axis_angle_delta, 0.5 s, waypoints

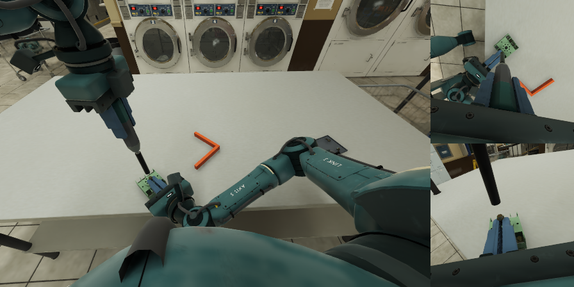R 404 74 59, 84 49 -25, 50 -86 0, 4. L 411 77 266, 0 0 -100, 92 -39 0, 28. Base. Head -17 46. Camera 106 -24 485, 66 -21 -72, -30 -95 0

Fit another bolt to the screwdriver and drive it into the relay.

right position: 0.0 0.0 0.0; gripper: 0.0
left position: 0.0 0.0 -1.4; gripper: 0.0
base: 0.0 0.0 0.0
